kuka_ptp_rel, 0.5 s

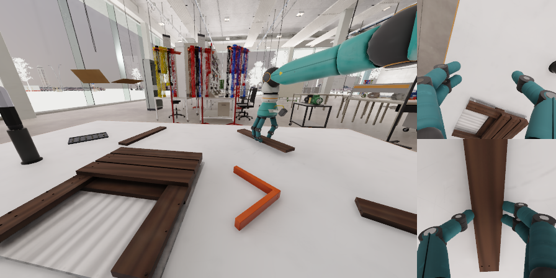R joints 72 74 -53 57 -91 81 93, 551 -537 34, 0 0 -100, 9 100 0, 40, tips 0 -27 144, 12 30 146, -12 30 146. L joints 125 70 -116 68 -61 75 -1, 601 376 169, 0 0 -100, 96 -29 0, 79, tips 0 49 145, 12 -48 147, -12 -48 146. Torso joints 418. Base. Head -30 20. Camera 182 -47 230, 81 -47 -34, -50 -87 0

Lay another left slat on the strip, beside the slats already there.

R: PTP_REL {A1 4.20, A2 3.85, A3 1.20, A4 3.05, A5 0.85, A6 6.24, A7 1.17}
R: GRIP(25.9)
L: GRIP(80.1)
